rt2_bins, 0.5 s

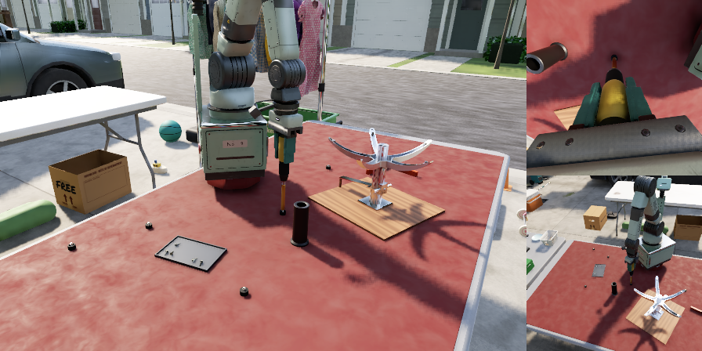R 112 -287 183, 0 0 -100, -34 94 0, 34. Camera -134 -1239 548, 18 90 -40, 98 -19 1

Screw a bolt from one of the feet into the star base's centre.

0 128 128 128 128 128 128 255
